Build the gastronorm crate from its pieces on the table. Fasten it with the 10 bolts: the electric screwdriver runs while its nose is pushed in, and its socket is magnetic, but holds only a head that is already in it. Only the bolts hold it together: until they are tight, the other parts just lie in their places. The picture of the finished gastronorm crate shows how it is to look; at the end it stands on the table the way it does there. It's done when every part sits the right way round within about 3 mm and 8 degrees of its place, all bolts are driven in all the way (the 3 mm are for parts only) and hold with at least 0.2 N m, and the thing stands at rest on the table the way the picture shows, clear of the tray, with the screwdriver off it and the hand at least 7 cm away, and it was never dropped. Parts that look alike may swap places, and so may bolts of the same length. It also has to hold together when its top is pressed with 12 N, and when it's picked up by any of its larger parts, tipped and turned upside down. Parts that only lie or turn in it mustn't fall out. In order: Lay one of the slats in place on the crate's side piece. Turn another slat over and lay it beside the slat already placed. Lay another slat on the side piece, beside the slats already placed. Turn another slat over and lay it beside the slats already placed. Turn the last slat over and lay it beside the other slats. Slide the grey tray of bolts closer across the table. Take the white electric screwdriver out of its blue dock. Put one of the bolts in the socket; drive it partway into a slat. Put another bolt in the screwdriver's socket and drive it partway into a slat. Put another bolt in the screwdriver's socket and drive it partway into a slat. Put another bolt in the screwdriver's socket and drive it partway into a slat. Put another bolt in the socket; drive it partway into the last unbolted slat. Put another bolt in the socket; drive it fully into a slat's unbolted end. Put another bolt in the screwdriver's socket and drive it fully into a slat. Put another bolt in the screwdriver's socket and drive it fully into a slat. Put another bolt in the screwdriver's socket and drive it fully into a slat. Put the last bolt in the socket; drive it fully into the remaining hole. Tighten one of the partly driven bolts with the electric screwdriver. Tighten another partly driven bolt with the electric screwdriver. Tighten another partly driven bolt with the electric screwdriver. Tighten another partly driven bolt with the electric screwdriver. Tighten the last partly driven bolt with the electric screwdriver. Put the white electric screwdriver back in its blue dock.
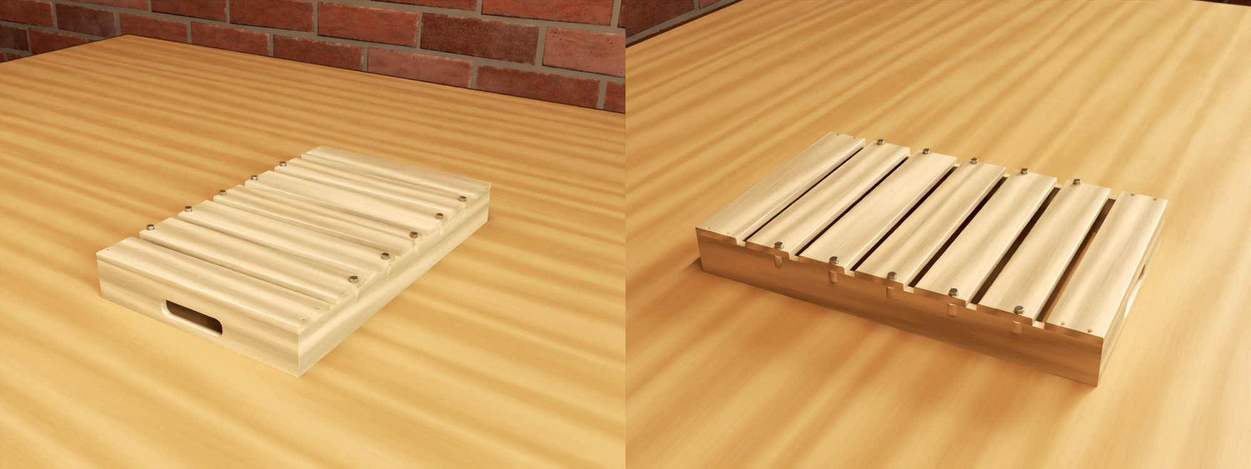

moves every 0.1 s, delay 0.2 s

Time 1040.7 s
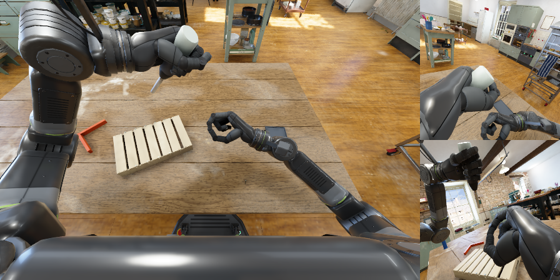C558 R493587309406530486470442576000t519543606i521552608m507545563r490543556l478542551e603612255 L491546317577562486463525410000t535437603i520463569m506465569r491469564l478470562e390580286 E500553

R471491490516494491500 L450515505515501514500
R473492490516494491500 L452518506515500514500
R474492489517493491500 L453521508514499514500
R475492489517493491500 L453523509514498515500
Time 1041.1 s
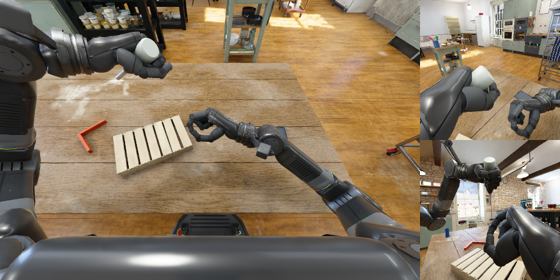C558 R481579308412545486456432558000t519543606i521552608m507545563r490543556l478542551e596608270 L470549322564577499456536417000t535437603i520463569m506465569r491469564l478470562e377575273 E500553

R475493489516493491500 L454524508514497516500
R478495489516493492500 L457524506513496516500i500491487
R480496490516492492500 L459524505512495516500
R482497490516492492500 L462522504510494515500
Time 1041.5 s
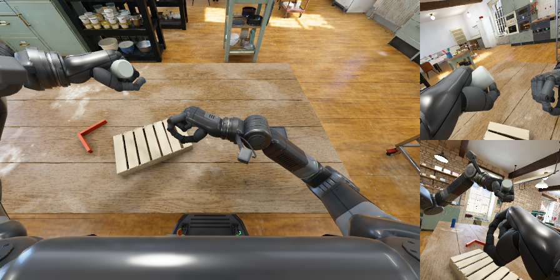C558 R471577304420559490442427536000t519543606i521552608m507545563r490543556l478542551e587605281 L449559327547586517451542424000t535437603i520463569m506465569r491469564l478470562e369574254 E500553

R482498491516492493500 L467519503508494514500
R483499490516491493500 L476514502506496511500
R485499490516491493500 L485509501504497507500
R487500490516491493500 L493503501
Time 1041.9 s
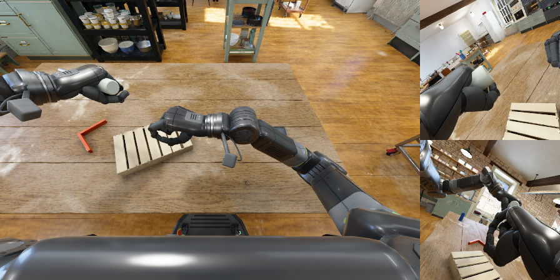C558 R463577300427569496431428512000t519543606i521552608m507545563r490543556l478542551e581599291 L434569329528590532449543425000t535437603i520463569m506465569r491469564l478470562e367574242 E500553

R488501491515491493500 L499499500501499502500
R489502491515490494500
R489503491516490494500
R491504491516490494500 Lr498488490
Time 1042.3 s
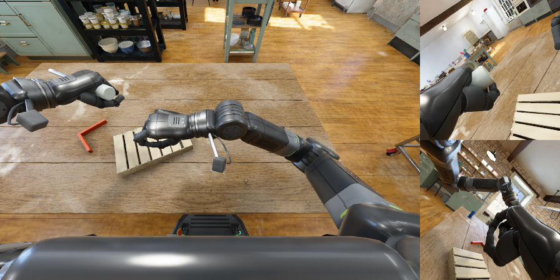C558 R457578296435576503424436487000t519543606i521552608m507545563r490543556l478542551e575592299 L431571330524590535449543426000t535437603i520463569m506465569r491469564l478470562e367576240 E500553

R492504490515490494500
R494506491515490494500
R495507491515489494500 L501498499
R496507492515489495500 Li501491486m499489490
